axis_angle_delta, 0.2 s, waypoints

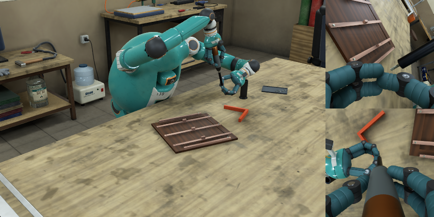R 451 46 291, 10 27 -96, -26 -92 -29, 20, tips 0 -19 145, 12 17 146, -12 19 146. L 457 93 131, -14 -92 -37, -66 -19 73, 0, tips 0 5 129, 12 -4 129, -12 -4 130. Base. Camera 1508 -1330 813, -66 63 -41, 69 72 -1

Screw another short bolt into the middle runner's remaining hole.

right position: -0.1 -0.8 0.8; rotation: -1.00 0.07 0.01 0.2; gripper: 0.5; thumb: 0.0 1.7 -0.6; index: 0.0 -1.3 -0.4; middle: 0.0 -1.6 -0.6
left position: 0.2 1.7 0.1; rotation: 0.93 -0.12 0.33 0.8; thumb: 0.0 -0.1 -0.1; index: 0.0 0.0 0.0; middle: 0.0 0.1 0.0
base: 0.0 0.0 0.0
